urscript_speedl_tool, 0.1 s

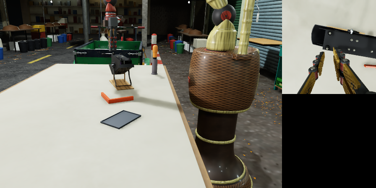R -180 181 1457, 0 100 -1, 54 -1 -84, 25. Base. Camera 400, 0 31 95, 100 -1 0

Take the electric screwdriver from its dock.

speedl(in_tool([-0.013, 0.007, -0.008, 0.00, 0.00, 0.00]), a=5)
rq_move(209)
set_base([0.000, 0.000, 0.00])
